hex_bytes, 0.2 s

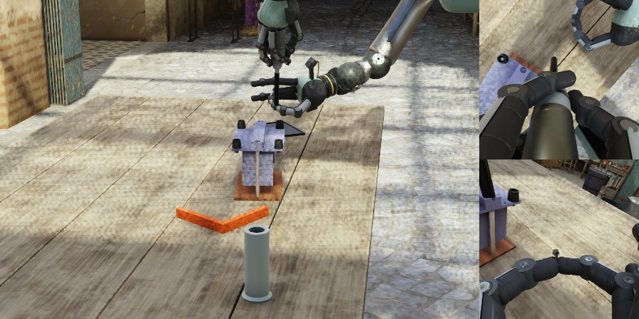R 78 437 1885, -87 23 -44, -49 -36 79, 0, tips 0 -9 129, 23 78 145, 0 4 131, -23 78 145. L 89 290 1757, 4 95 32, 88 -18 44, 24, tips 0 15 144, 23 6 143, 0 -26 148, -23 7 143. Camera 568, 0 29 96, 100 1 0

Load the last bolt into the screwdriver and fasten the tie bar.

800800800800800800FFF8008008008008008008008008008008008009678BD8A879F8A579DEDE800800800800800800800800800800800800
